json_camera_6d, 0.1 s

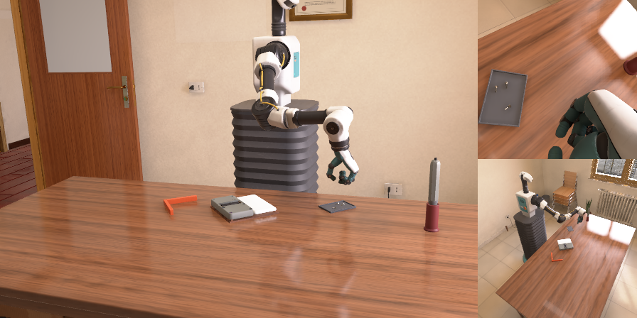R 332 83 1732, -40 84 37, 92 37 16, 4, tips 17 33 106, 18 61 108, 6 44 74, -9 40 66, -21 39 60. Base. Camera 653, -4 -97 -25
{"arm": {"position": [0.332, 0.083, 1.732], "rotation": [0.007, -0.399, 0.917, 0.915, 0.372, 0.155], "gripper": 0.004, "thumb": [0.017, 0.033, 0.106], "index": [0.018, 0.061, 0.108], "middle": [0.006, 0.044, 0.074], "ring": [-0.009, 0.040, 0.066], "little": [-0.021, 0.039, 0.060]}, "base": [0.000, 0.000, 0.000]}

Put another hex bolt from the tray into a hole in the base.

{"arm": {"position": [0.333, 0.091, 1.744], "rotation": [-0.150, -0.411, 0.899, 0.909, 0.299, 0.289], "gripper": 0.004, "thumb": [0.018, 0.033, 0.107], "index": [0.018, 0.061, 0.107], "middle": [0.006, 0.044, 0.074], "ring": [-0.009, 0.040, 0.065], "little": [-0.021, 0.039, 0.059]}, "base": [0.000, 0.000, 0.000]}
